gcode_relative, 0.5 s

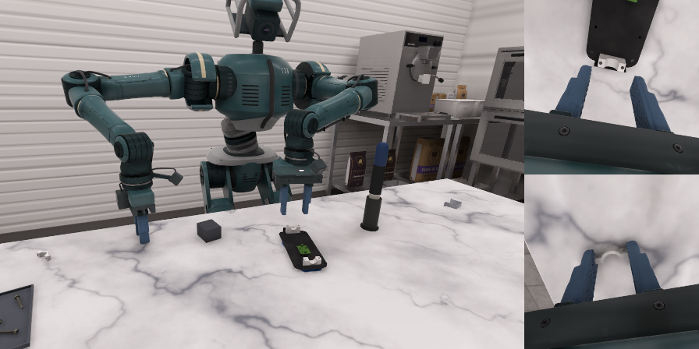R 371 -426 15, 0 0 -100, 99 13 0, 34. L 476 -80 72, 0 0 -100, -25 -97 0, 44. Base. Camera 1050 -436 373, -86 40 -31, 41 91 4

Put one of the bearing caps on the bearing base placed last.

T1 G91 G1 X3.2 Y35.3 Z43.1 A6.5 B2.2 C1.5 S0.4
T2 G91 G1 X0.0 Y0.0 Z1.0
